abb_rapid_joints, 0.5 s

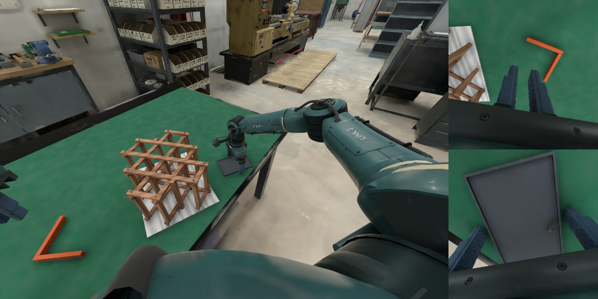R joints 79 33 -112 60 -84 61 -63, 558 -280 13, 0 0 -100, 100 0 0, 110. L joints 79 64 -66 116 -88 105 -139, 401 289 272, 1 0 -100, 17 99 0, 16. Torso joints 408. Base. Head -23 43. Camera 105 -33 581, 67 -29 -69, -39 -92 0
T_ROB_R: MoveAbsJ [78.7,32.9,-111.6,59.6,-84.1,61.2,-63.0], vmax, fine, tool0;
T_ROB_R: g_MoveTo 109.8;
T_ROB_L: MoveAbsJ [79.5,64.4,-66.4,115.6,-88.2,104.6,-139.3], vmax, fine, tool0;
T_ROB_L: g_MoveTo 16.0;
Set_torso [408.1];
Set_base [0.0,0.0,0.0];
Set_head [-23.2,43.4];

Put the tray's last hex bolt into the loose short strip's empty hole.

T_ROB_R: MoveAbsJ [78.1,43.2,-105.6,66.2,-78.5,54.8,-64.1], vmax, fine, tool0;
T_ROB_R: g_MoveTo 56.5;
Set_base [0.1,-0.1,0.0];
Set_head [-23.0,43.3];
